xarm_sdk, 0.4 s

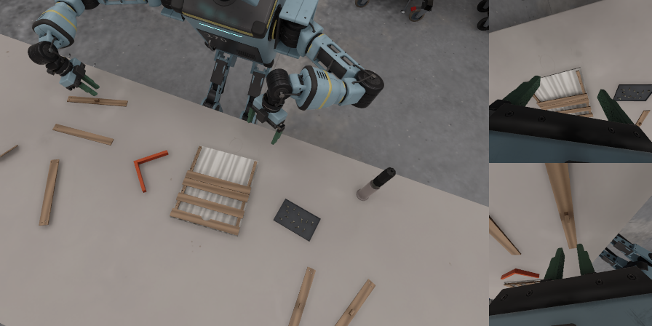R 477 -431 844, -15 45 -88, -93 -36 -2, 25. L 442 269 927, 19 -8 -98, 42 91 0, 110. Base. Camera 995 375 1811, -42 -12 -90, -36 93 5
right.set_servo_cartesian([476.7, -431.0, 843.9, -178.5, 28.6, -68.2])
right.set_gripper_position(193)
left.set_servo_cartesian([442.2, 268.9, 927.4, 179.9, 11.7, 155.1])
left.set_gripper_position(850)
base.move(0.0, 0.0, 0.0)

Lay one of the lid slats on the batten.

right.set_servo_cartesian([479.8, -451.9, 808.4, -180.0, 29.9, -72.2])
right.set_gripper_position(216)
